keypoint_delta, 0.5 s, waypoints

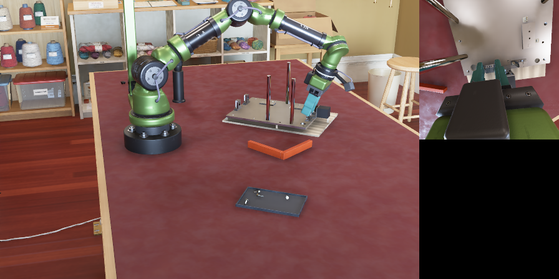R 304 560 1652, -31 94 16, 45 0 89, 26. Camera 617, 0 37 93, 100 1 0

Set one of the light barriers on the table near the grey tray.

R499485500501500499501500499
